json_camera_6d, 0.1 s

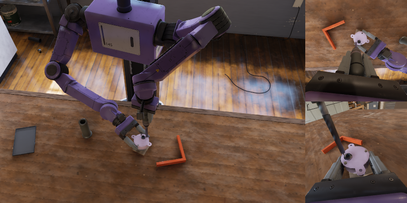R -53 184 1282, 71 69 -11, -65 60 -47, 68. L -27 64 1147, 0 61 79, -94 -28 22, 31. Base. Camera 1923, 0 -62 -79
{"right": {"position": [-0.053, 0.184, 1.282], "rotation": [0.259, -0.405, -0.877, -0.651, 0.597, -0.468], "gripper": 0.068}, "left": {"position": [-0.027, 0.064, 1.147], "rotation": [-0.352, 0.740, -0.573, -0.936, -0.275, 0.219], "gripper": 0.031}, "base": [0.000, 0.000, 0.000]}

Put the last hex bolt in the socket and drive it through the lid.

{"right": {"position": [-0.053, 0.183, 1.282], "rotation": [0.258, -0.408, -0.876, -0.651, 0.596, -0.469], "gripper": 0.061}, "left": {"position": [-0.027, 0.068, 1.153], "rotation": [-0.351, 0.740, -0.573, -0.936, -0.276, 0.218], "gripper": 0.000}, "base": [0.000, 0.000, 0.000]}
